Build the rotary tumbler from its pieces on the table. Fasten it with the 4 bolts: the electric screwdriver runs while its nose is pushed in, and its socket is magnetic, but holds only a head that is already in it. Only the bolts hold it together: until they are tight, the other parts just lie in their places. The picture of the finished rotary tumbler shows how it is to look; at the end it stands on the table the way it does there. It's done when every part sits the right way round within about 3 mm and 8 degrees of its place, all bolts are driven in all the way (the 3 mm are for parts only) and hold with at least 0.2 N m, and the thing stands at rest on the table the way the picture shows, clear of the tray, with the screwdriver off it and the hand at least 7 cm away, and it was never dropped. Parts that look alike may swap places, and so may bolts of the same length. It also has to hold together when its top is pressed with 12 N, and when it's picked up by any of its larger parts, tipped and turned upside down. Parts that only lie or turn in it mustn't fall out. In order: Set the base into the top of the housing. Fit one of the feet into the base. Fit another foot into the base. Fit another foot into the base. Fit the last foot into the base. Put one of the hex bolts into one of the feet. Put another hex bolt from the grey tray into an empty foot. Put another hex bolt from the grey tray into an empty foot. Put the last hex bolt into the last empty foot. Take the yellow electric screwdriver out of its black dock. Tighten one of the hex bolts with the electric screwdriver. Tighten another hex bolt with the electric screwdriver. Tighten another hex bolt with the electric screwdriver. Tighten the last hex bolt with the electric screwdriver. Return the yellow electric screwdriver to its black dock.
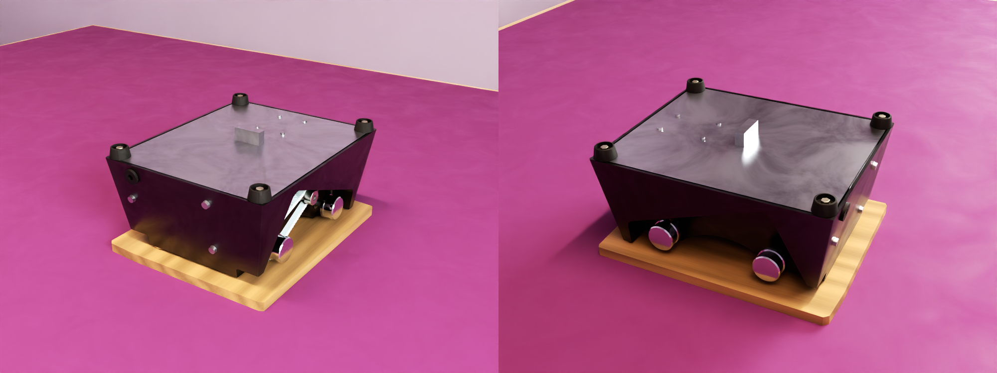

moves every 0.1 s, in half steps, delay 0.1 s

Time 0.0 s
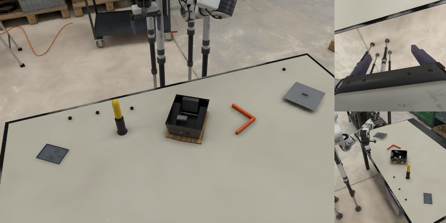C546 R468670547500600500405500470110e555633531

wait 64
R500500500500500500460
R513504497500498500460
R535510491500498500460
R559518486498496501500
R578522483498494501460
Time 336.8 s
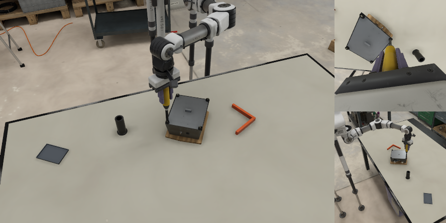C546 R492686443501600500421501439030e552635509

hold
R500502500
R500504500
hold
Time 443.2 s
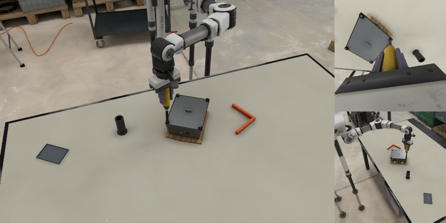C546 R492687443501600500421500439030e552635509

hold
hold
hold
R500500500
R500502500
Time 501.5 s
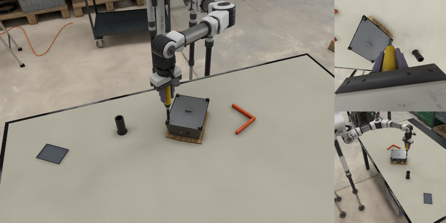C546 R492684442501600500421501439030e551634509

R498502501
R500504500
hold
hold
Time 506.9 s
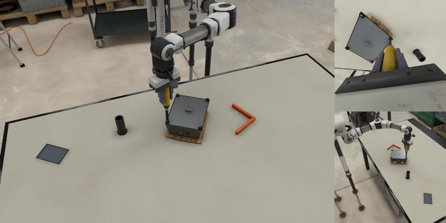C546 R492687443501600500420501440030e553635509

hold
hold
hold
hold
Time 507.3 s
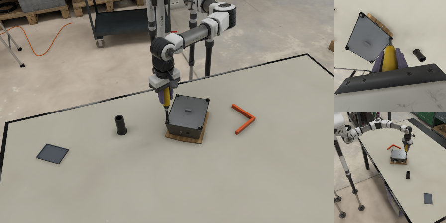C546 R492687443501600500420501440030e553635509

hold
hold
R502500499
R502500496
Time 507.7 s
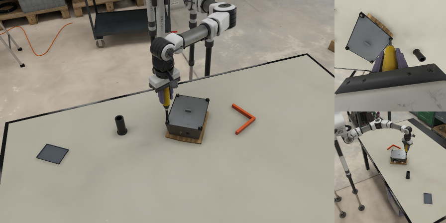C546 R492687443501600500420501440030e553635509

R502500496
R500500497
R500500497
hold
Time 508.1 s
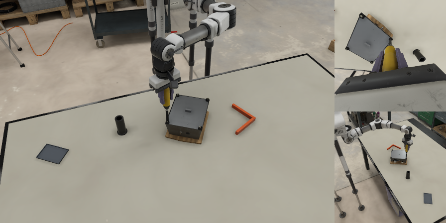C546 R492687443501600500420501440030e552635509

hold
hold
hold
hold
hold
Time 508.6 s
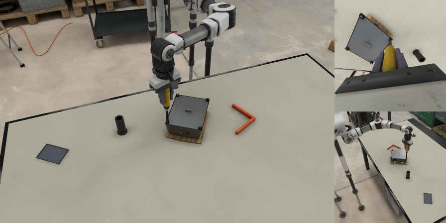C546 R492687443501600500420501440030e552635509

hold
hold
hold
hold
hold
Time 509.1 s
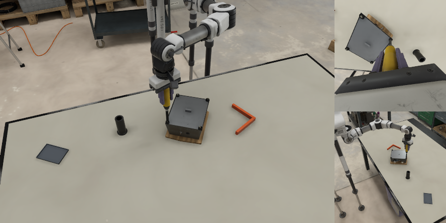C546 R492687443501600500420501440030e552635509

hold
R500502500
R500508500
R500514500
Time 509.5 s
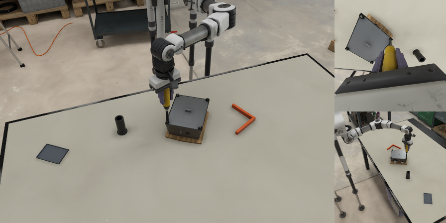C546 R492687443501600500420501440030e552635509

hold
hold
hold
R502510499
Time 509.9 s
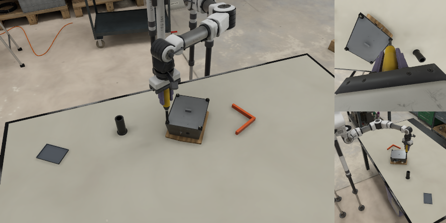C546 R492688443501600500420501440030e552636509

hold
hold
hold
R502510499
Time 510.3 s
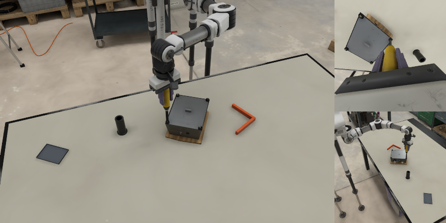C546 R492688443501600500420501440030e552636509

hold
hold
hold
hold
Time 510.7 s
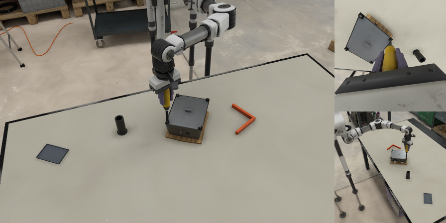C546 R492688443501600500420501440030e552636509

hold
R502512499
hold
R502510499
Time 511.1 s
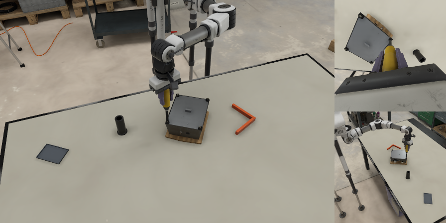C546 R492688443501600500420501440030e552636509

hold
hold
hold
hold
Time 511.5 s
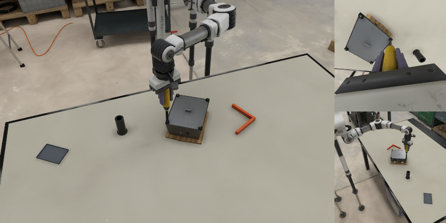C546 R492688443501600500420501440030e552636509

hold
hold
R502512499
hold
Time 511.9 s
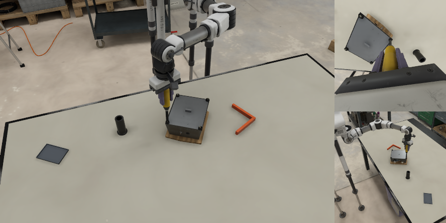C546 R492688443501600500420501440030e552636509

R502510499
hold
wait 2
R502512499
hold
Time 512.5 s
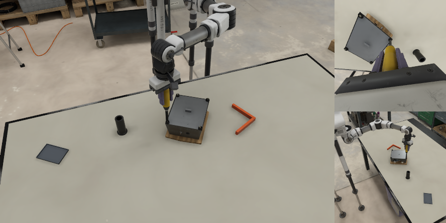C546 R492688443500600500420500440030e552636509

R502510499
hold
hold
hold
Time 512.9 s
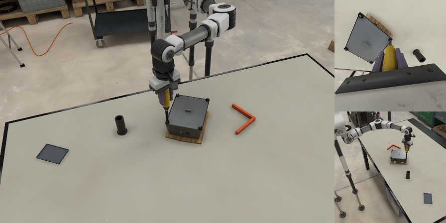C546 R492688443500600500420500440030e552636509

hold
hold
hold
hold
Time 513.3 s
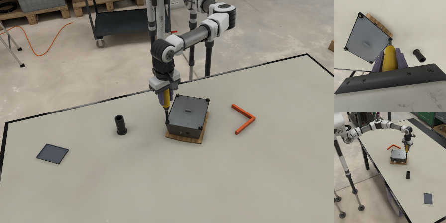C546 R492688443500600500420500440030e552636509

hold
hold
hold
R503506497
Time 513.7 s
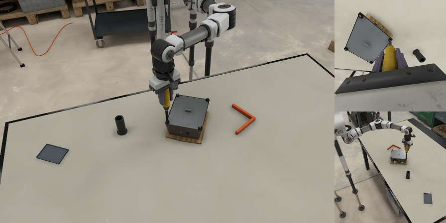C546 R492688443500600500420500440030e552636509

R502502499
R502498499
R502496499
hold
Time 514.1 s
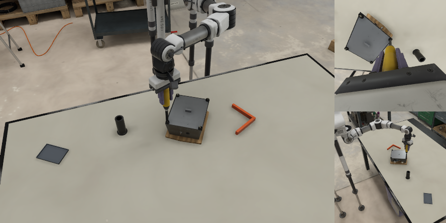C546 R492687443500600500420501440030e552636509

hold
hold
hold
hold
hold
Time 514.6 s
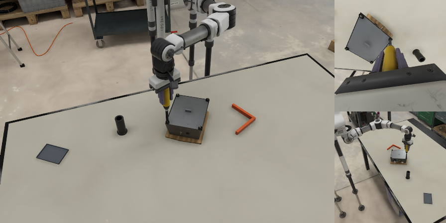C546 R492687443501600500420501440030e552635509

hold
hold
hold
hold
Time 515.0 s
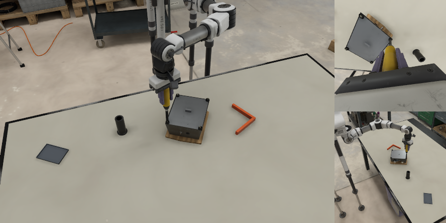C546 R492687443501600500420501440030e552635509

hold
R502500499
R503498500
R503498500
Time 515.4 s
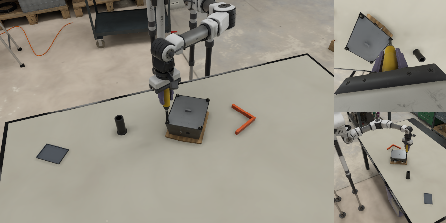C546 R492687443501600500420501440030e552635509

R503498500
hold
R500500500
hold
